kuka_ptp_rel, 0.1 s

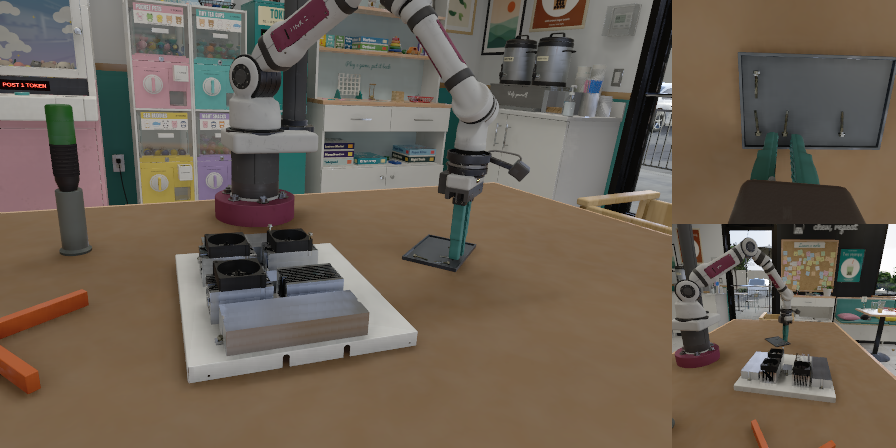R joints -33 49 92 -9 46 167, 367 252 24, -2 3 -100, -53 85 4, 12. Camera 949 -277 298, -85 43 -30, 43 90 5

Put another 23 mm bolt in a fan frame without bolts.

; hold
